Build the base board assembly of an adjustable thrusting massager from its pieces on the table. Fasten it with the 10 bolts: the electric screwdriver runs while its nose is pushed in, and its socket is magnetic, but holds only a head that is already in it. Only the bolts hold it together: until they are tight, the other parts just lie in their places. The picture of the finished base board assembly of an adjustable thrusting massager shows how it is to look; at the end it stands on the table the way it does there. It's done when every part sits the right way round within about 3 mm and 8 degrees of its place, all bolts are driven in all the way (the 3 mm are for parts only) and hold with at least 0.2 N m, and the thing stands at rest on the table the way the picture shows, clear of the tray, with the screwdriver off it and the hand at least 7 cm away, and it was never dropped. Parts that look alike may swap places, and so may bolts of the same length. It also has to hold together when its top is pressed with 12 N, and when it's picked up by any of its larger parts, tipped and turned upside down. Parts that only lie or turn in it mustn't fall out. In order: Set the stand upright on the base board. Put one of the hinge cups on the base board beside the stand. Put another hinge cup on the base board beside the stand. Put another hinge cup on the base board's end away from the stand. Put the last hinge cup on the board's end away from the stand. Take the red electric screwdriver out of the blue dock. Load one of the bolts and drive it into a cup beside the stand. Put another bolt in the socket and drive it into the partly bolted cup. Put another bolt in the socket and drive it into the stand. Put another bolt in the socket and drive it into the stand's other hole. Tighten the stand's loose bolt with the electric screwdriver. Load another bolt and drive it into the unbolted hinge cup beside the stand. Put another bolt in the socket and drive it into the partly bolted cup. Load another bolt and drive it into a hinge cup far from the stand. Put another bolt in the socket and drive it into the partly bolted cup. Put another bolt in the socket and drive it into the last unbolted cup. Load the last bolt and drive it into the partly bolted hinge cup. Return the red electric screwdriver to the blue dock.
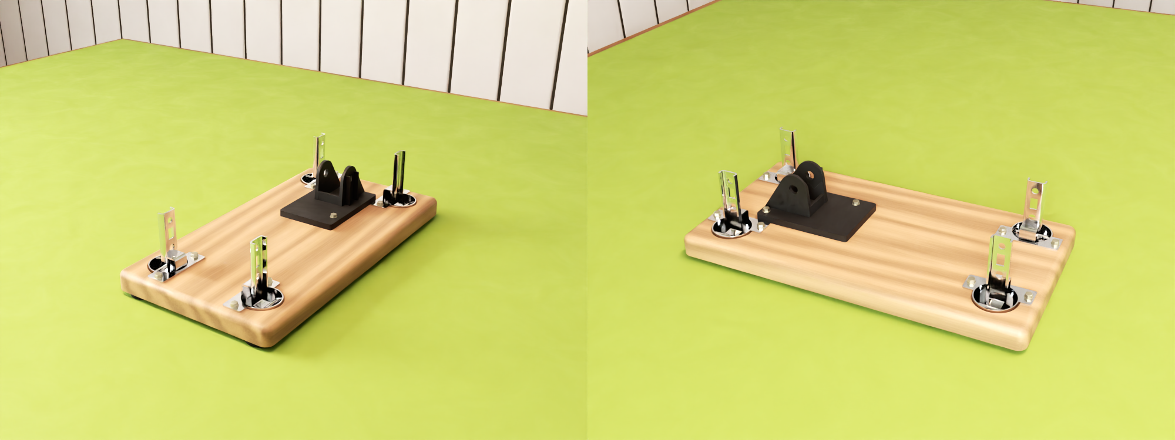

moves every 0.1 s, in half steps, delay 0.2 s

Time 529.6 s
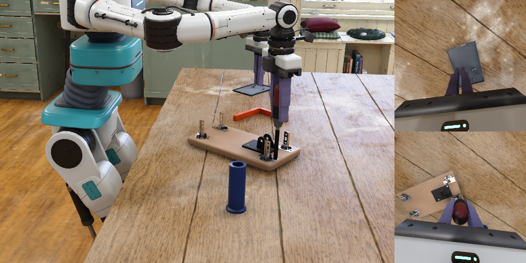C521 R553617579501600501533500406033e482556554 L563647753504600502442500582007e493569781

hold
hold
hold
hold
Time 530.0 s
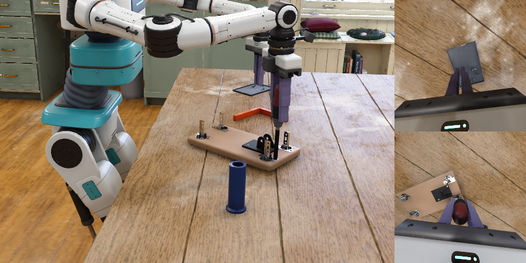C521 R553617579501600501533500406033e482561555 L563647753504600502442500582007e493569781

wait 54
R498510499
R499476496 L502504499
R498436494 L504510501
R499440496 L506516500502502499500
R498472501 L509520502501504498500
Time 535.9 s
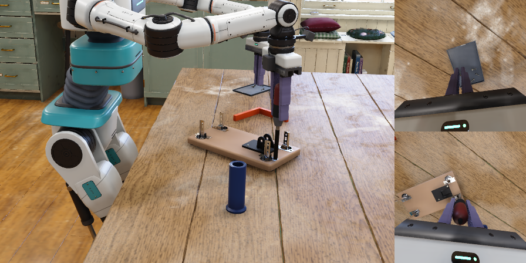C521 R553614579500600501533501406033e482560555 L563647753504600502442500582007e493569781

L507520502
L504518501
L502514501500500500500
L500510500
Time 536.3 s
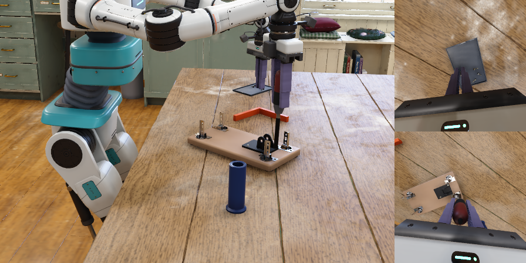C521 R553607578500600500533500406033e482556555 L565651753505600503444500583007e494571779

L500508500
L500506500
R501498502 L500506500500500500493
hold
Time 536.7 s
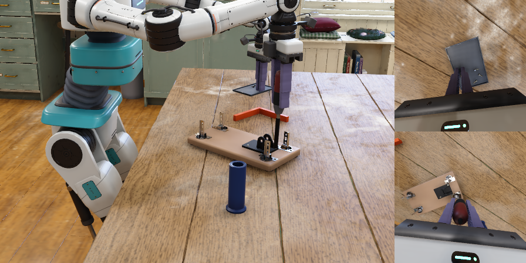C521 R553607578500600501533500406033e483556555 L565653753505600503444500583007e494572778

hold
R500498500
hold
hold
